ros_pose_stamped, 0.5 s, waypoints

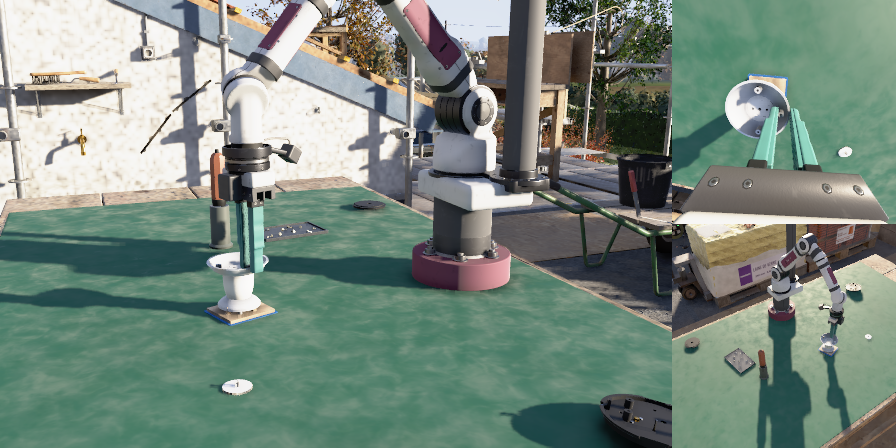R 391 69 88, 0 1 -100, -32 95 1, 16. Camera 615 1044 391, -33 -91 -24, -94 34 -1
pose: {position: {x: 0.3909, y: 0.0693, z: 0.0876}, orientation: {x: 0.165, y: -0.986, z: -0.004, w: 0.001}}
gripper: {position: 0.0163}

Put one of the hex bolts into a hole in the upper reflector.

pose: {position: {x: 0.3909, y: 0.0693, z: 0.0875}, orientation: {x: 0.165, y: -0.986, z: -0.005, w: 0.001}}
gripper: {position: 0.0313}
